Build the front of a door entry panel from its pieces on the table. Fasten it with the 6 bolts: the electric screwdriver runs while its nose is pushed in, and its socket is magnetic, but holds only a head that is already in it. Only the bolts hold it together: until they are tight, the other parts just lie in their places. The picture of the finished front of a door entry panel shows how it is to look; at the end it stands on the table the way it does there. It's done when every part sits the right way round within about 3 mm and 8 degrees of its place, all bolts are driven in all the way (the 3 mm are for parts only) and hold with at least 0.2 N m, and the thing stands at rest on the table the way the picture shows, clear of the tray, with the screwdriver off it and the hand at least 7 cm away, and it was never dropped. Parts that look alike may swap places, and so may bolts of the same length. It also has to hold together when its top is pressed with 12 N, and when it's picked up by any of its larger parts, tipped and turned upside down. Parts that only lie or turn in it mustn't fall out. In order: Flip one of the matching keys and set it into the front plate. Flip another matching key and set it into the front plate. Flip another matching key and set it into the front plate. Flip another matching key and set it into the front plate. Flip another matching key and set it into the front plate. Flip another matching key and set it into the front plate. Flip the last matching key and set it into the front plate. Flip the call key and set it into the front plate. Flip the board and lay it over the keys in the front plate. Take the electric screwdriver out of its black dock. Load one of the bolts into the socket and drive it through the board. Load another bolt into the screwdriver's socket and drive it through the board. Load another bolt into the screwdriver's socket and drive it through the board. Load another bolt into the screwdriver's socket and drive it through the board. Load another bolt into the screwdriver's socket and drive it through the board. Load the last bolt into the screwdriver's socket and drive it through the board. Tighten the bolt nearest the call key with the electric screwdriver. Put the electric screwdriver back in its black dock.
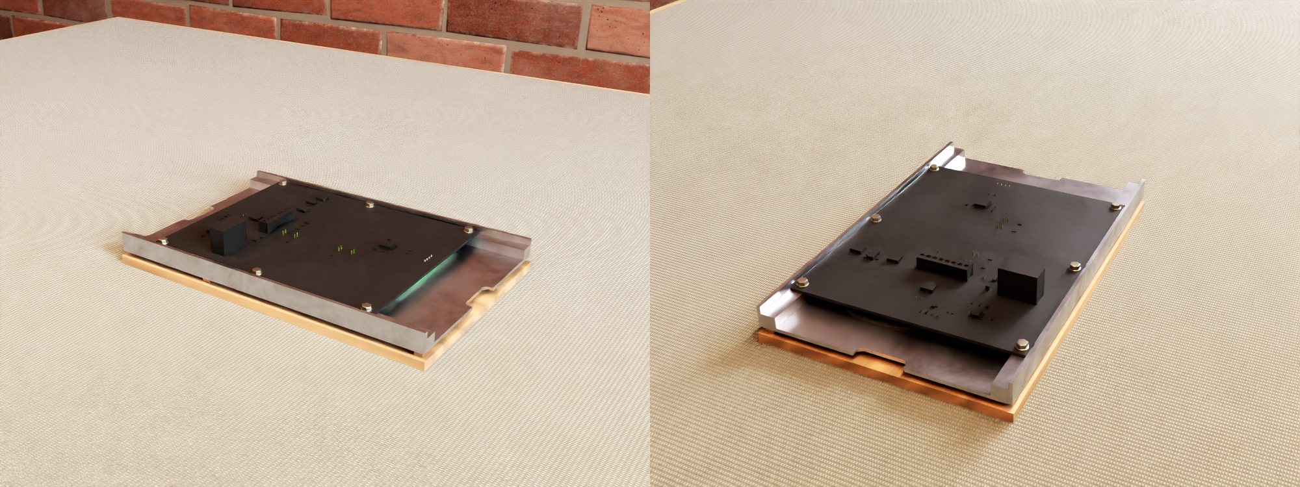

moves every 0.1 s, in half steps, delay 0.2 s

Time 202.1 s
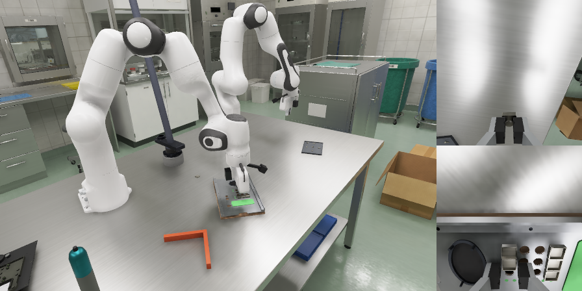C524 R514641463502600501513501401025e442502473 L601623634494600494559508580009e538486604

R500476500 L467438416482508514500
R500456498502500499500 L468438418482508514500
R502444492508504492500 L468436418480508516500
R501446486518508486500 L469436416480508516500e439498463
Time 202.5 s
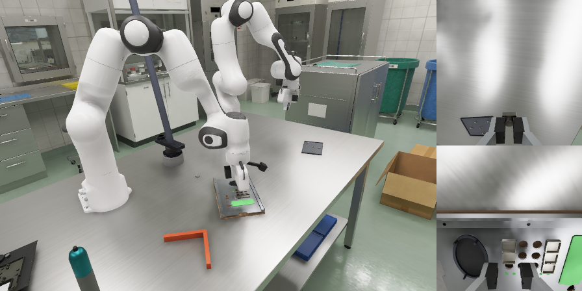C524 R514638463502600501513501401025e441501473 L593610616484597483562524575009e522480593

R501454486528510478500 L465438415480508514500
R501462486533510473500 L463440417480508514500
R502466484535512474500e478484454 L465442415480508514500
R502468482537512474500 L467444414480508514500
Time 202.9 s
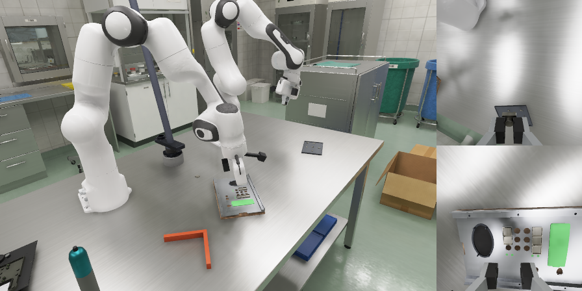C524 R514627461516597516508515401025e433494465 L586596599473592472563539567009e508480585

R502468484540512473500 L466448409478508513500
R500468482542512473500 L465452405478508513500
R502464482546512472500 L464456403478506513500e465508493
R505462481548512473500 L464460403479506511500
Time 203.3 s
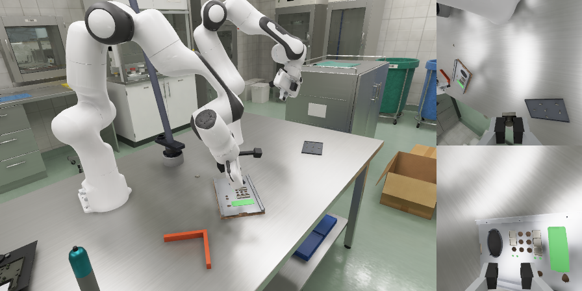C524 R515620457538584539506540408025e428490456 L578585580463584461562553557009e496481582

R505462479548510473500 L462466404479506511500
R503462478550508473500 L460472404476506513500
R503462478550506473500 L458480401476506513500
R507464481549506475500 L459486399479506511500e488504505
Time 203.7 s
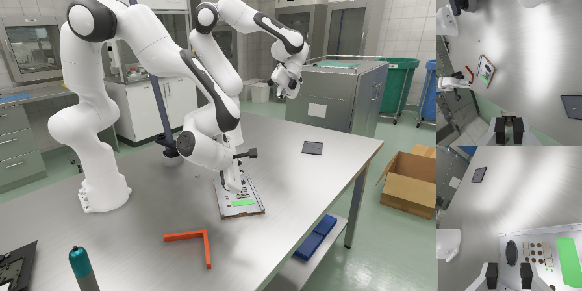C524 R516612453557557559510566426025e424488449 L570577560454575452560566546009e488483581

R510464486549504475500 L457492399479506509500
R513466491547502476500 L457498399477504511500
R513474497540500481500 L457506399477504511500
R513484505530500485500 L459514399477502511500e524492502
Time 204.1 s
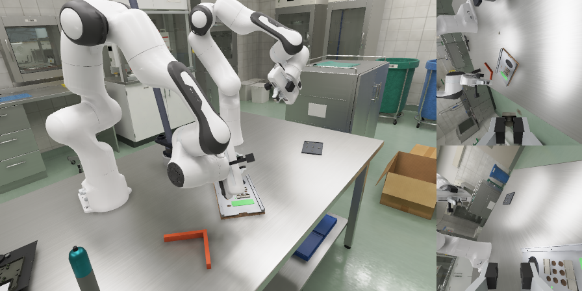C524 R518604450568522570522585452025e425490442 L561575539446563445556576532009e486484583

R510492509521500489500 L460520402477502511500
R507498506514500493500 L462526404477502509500
R503500503 L464530405477502509500
L464534405477500509500
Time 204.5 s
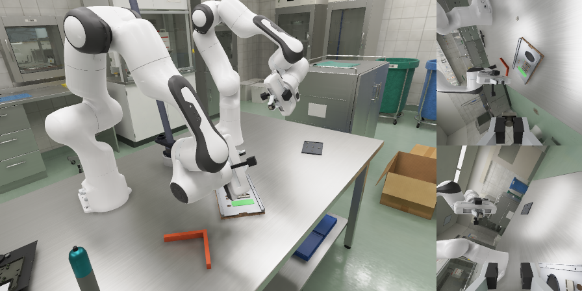C524 R520601451569503572531589468025e429495436 L553577520440551438551584519009e491482584

L465538405477500509500
R500500500502500500500 L466540403479500509500
L464540405479500509500
L463540407477500509500
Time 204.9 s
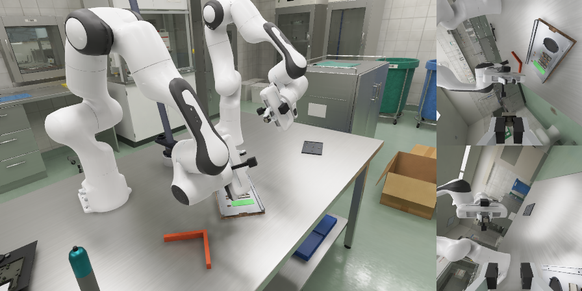C524 R520601451569500572532590470025e430496435 L544585497435534432545589501009e508480580

L461540408477500509500
L461540408479500509500
L459538408479498509500e600550446
L460534412479498509500
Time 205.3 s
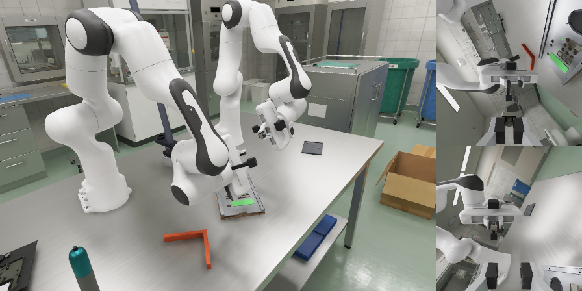C524 R520601451569499572532590471025e431496435 L536593477431518429539591486009e531484571

L461524425484498508500
L465516440486498507500
L473508460491498504500
L481506477495498503500
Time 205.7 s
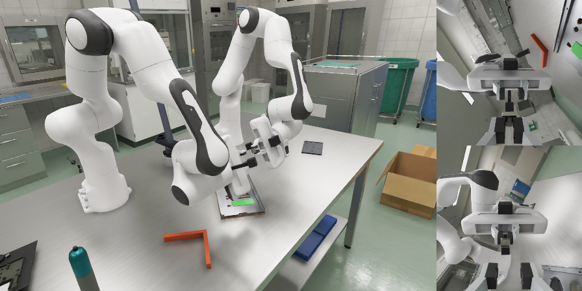C524 R520601451569499572532590471025e431496435 L527599460431504428533590473009e549495560

hold
L499500496
hold
hold
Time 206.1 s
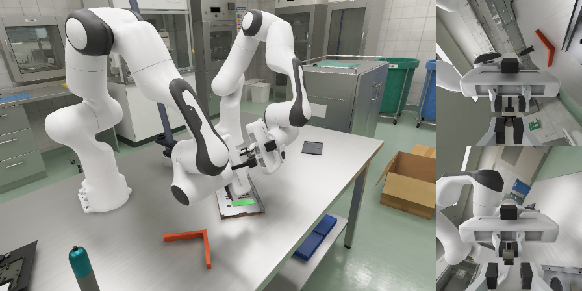C524 R520601451569499572532590471025e431496435 L524600456431500427531590470009e552499556

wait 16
L500500500500500502500
L500502500508500510500
L500502500520500521500
L500500500534500537500
L500500500546500548500
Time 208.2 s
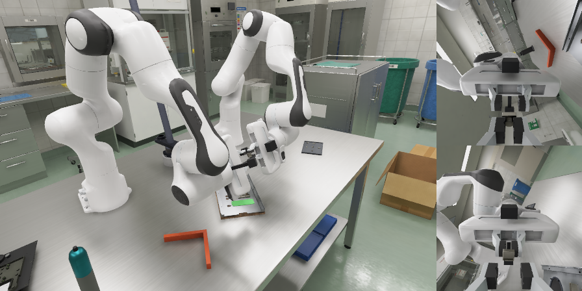C524 R520601451569499572532590471025e431496435 L524600455431499427529592472009e552499556

L500502500551500554500
L500500500551500554500
L500500500548500555500
L500500500548500555500
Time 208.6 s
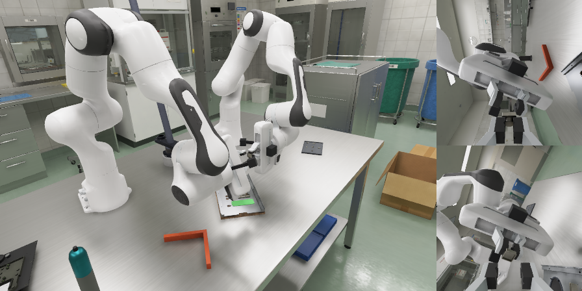C524 R520601451569499572532590471025e431496435 L524601455431500427496600504009e553499556

L500500500550500555500
L500498498551500554500
L500500500551500554500
L500500500550500555500
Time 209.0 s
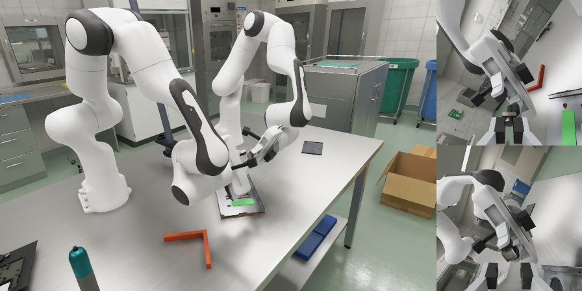C524 R520601451569499572532590471025e431496435 L524601455432499427457581540009e553500556

L500500500550500555500
L500500500550500555500
L500500500550500555500e511504505
L500500500550500555500
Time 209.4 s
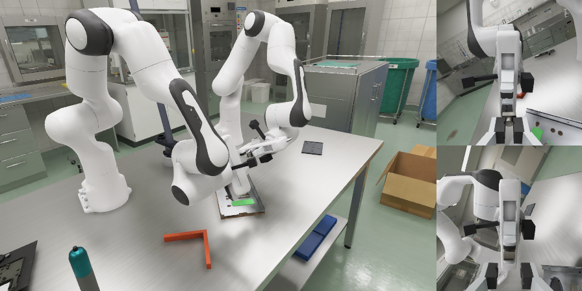C524 R520601451569499572532590471025e431496435 L524601455432500427432536564009e554500556

L500500500550502555500
L500500500550502555500
L500500500553500554500
R501502502 L500500500553500554500
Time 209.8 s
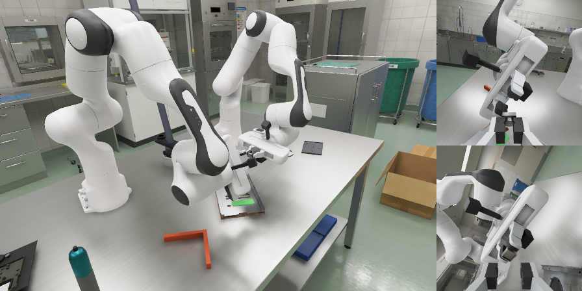C524 R520601451569499572532590471025e431496435 L524601455431499427429479567009e556501557

R505504512 L500500500550500555500
R507504522500502498500 L500500500547500553500
R509502523 L500500500536500540500
R508502516 L502500500523500524500
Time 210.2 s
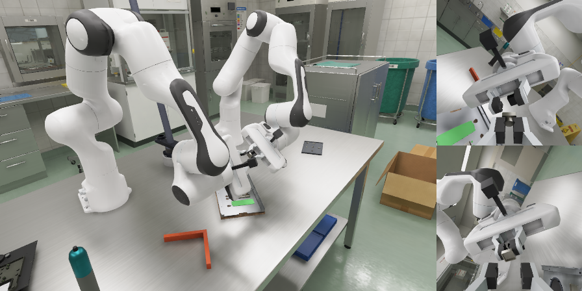C524 R521601452569499572532590471025e431496435 L524601455431500428449429549009e556501558

R508500510 L502500500512498511500
R504500507500500500475
R503500503 L500500500500500500500
hold
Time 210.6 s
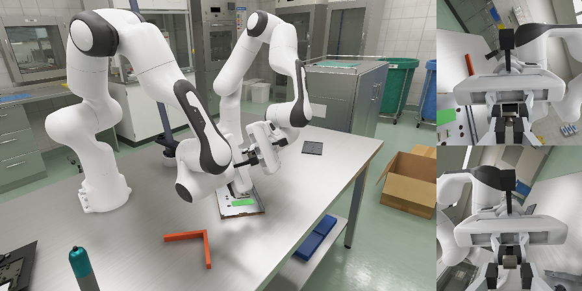C524 R523601456570498572532590471025e432496436 L524601455431500427466412533009e556501558

hold
L500500500501500502515
L500500500501500502510
hold
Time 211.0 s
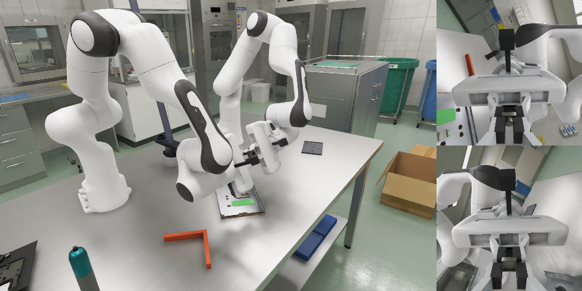C524 R523602456570498572532590471016e432497436 L524601455431500427466412532009e556501558

hold
R499502498 L501500502
R486506488497500503500 L517500516
R474512481490500506500 L533500533499500498506
R476524490474500512500 L540500539489500487500
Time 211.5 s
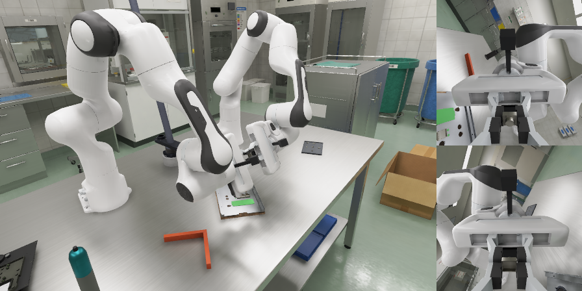C524 R523601456570498572532590471016e432497436 L524601455431499427467411532019e557501558

R482536506460498521500 L533498535476500473500
R488540516450496527500 L524496527466502463500
R488542516448496528500 L520496521461502458500
R489542518446494528500 L514496518459500455500
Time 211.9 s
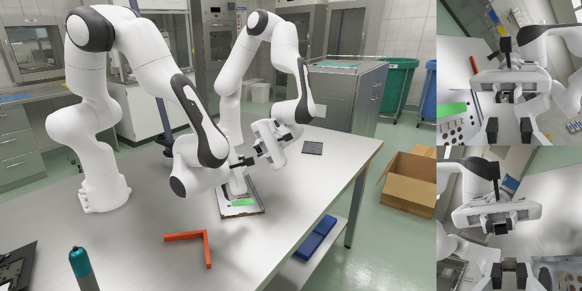C524 R518607454569517571524586456016e429493439 L531601463432500427458418539025e556499562

R489542518447492530500 L515496516458500455500
R489542518447490532500 L515496516457500457500
R487544519449488533500 L516496518459500457500
R487544518449486531500 L514496518459500455500
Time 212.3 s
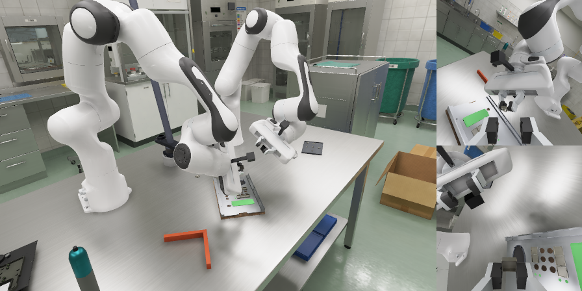C524 R515616457558555560510568427016e426490448 L535600467431500427436452560025e555497564

R490544516451486531500 L515496516459500455500
R493538513454488530500 L515496516459500455500
R495536511458488527500e523516549 L517498516459500455500e505498514
R495532511463488524500 L517498516459502455500
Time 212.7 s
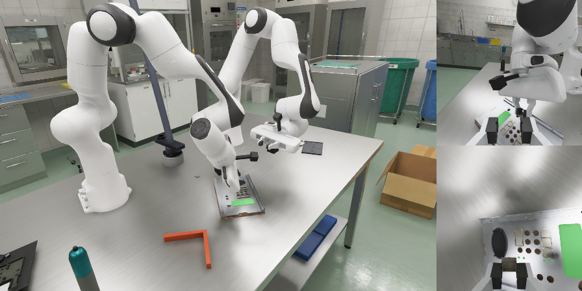C524 R512625461535585539505540409016e431492455 L538599470432500427427497568025e554496566

R495530511465488524500 L515498516459502457500
R494526507470488522500 L513496514459500457500
R495526503474490521500 L515496516459500457500
R498520501480492516500 L515496516459500455500
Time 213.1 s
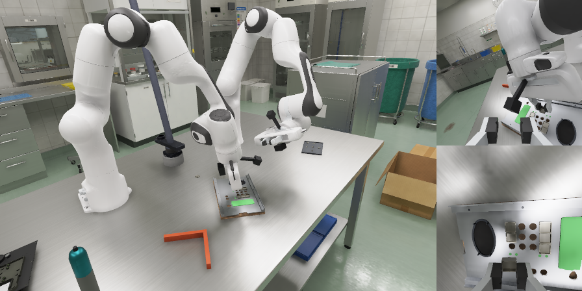C524 R511632462514598516508515401016e435495465 L542598474431500428434542562025e555495569

R498512500487494511500 L515496516459500455500
L515496516458500455500
R500502500498500501500 L517496514458500455500
L515496514459500455500
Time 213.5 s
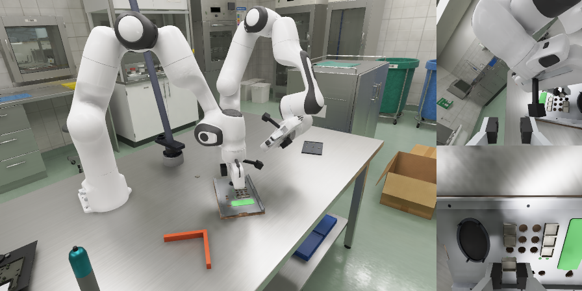C524 R510637463501600501513501401016e437498473 L545597477431500427455578543025e554494570

L515496516459500457500
L514496518459500457500
L515496516459500455500
L515496516459500455500
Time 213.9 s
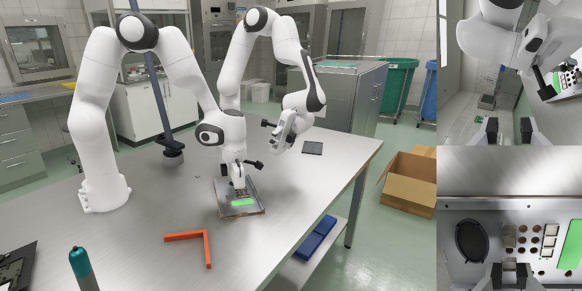C524 R510637463500600500513500401016e438499474 L548597481431500427485598513025e554494572

L515498516459502457500
L517496516459502455500
L517496514459500455500
L515496516459500457500
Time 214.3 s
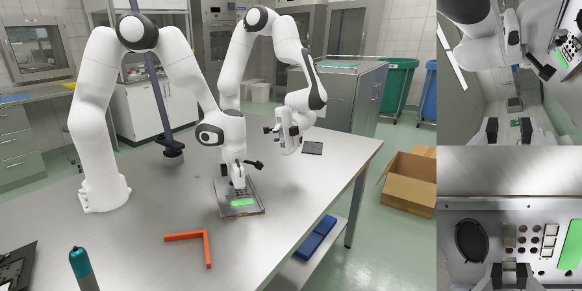C524 R510637463500600500513500401016e438499474 L551596484431500427519597482025e553493574

L513496515460500459500
L513496514467500465500
L510498511474500473500
L507498506482500481500
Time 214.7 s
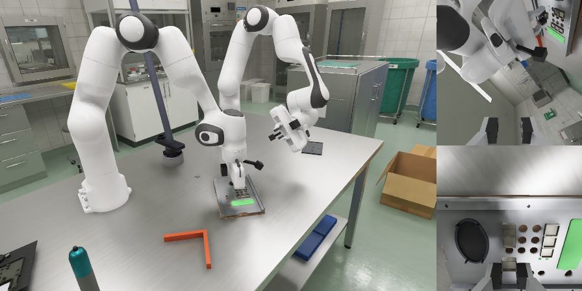C524 R510637463500600500513500401016e438499474 L555595488431500427548575454025e553493576

L503500503487500486500
L503500503494500492500e504502507
hold
hold
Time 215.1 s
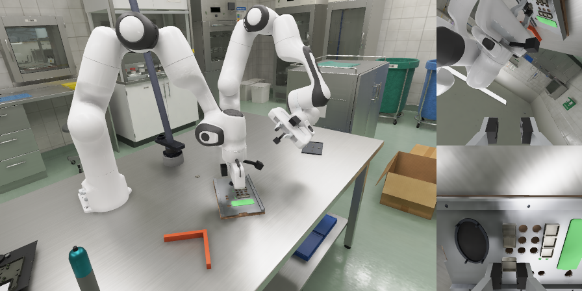C524 R510637463500600500513500401016e438499474 L556595489431499427559558444025e553493576

hold
hold
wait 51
R500508500500500498500
R498516500501500496500
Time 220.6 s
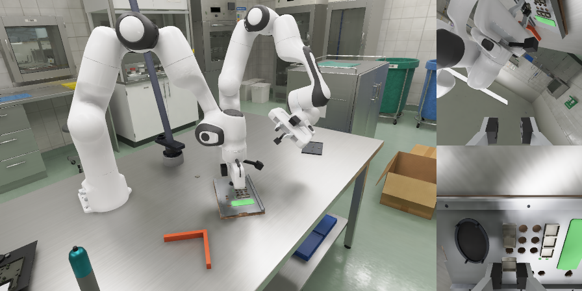C524 R510637463500600500513500401016e438499474 L557595490431500427559557443025e554493577

R496518499
R500512500
R500508500
R500508500500500498500
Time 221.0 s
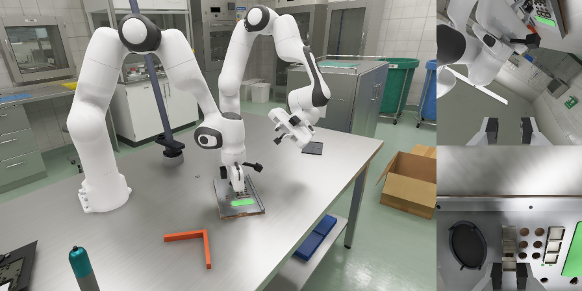C524 R510639463502600501513501401016e439500474 L556595490431500427559557443025e554493577

R498506500
R498504501
R498504500
R499504498
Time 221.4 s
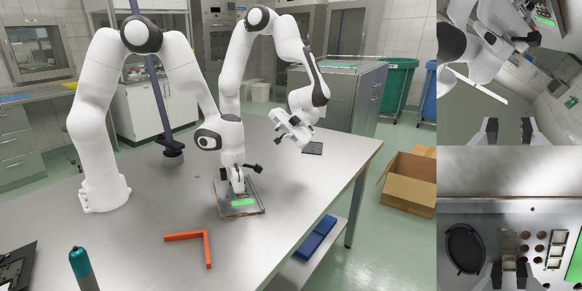C524 R510641463503600501513501401016e440501474 L556595490431500427559557443025e554493577

R499504498
hold
R500502500
R502502500
hold
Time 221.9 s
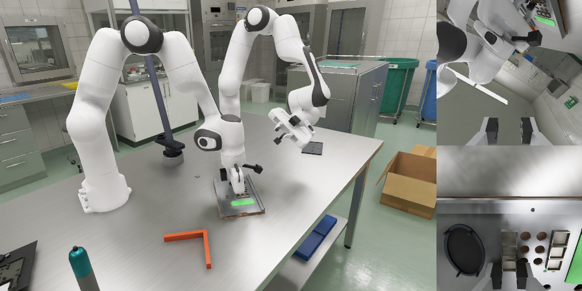C524 R510641463503600501513501401016e441501473 L556595490431500427559557443025e554493577

hold
R500500500
R498502500
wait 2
R500502502
hold
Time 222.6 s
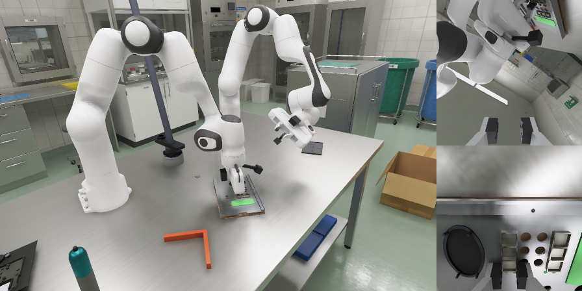C524 R510642463503600501513501401016e441501473 L556595490431500427559557443025e554493577

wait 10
R500500500
hold
hold
R500498500500500500514
R500498500500500500509
hold
hold
hold
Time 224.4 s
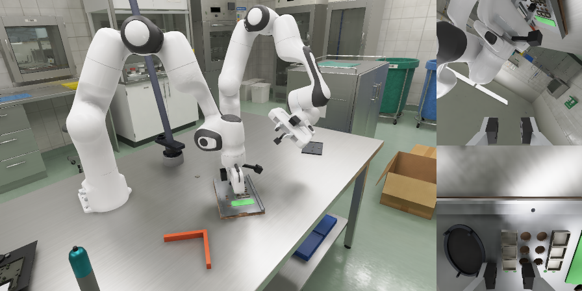C524 R510641463502600501513501401025e441501474 L556595490431500427559557443025e554493577

hold
R500498500
R500478502
R495454503500498500490
R485444511500484500500
R472452522500466502500
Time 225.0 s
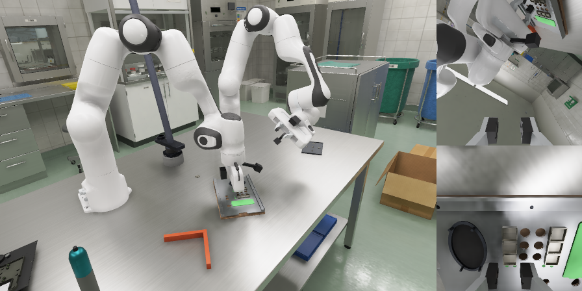C524 R510638463503600501513501401025e440500473 L556595490431500427559557443025e554493577

R465470533500450502500
R462486536498442501500
R458498535498438501500
R460498538500438500500
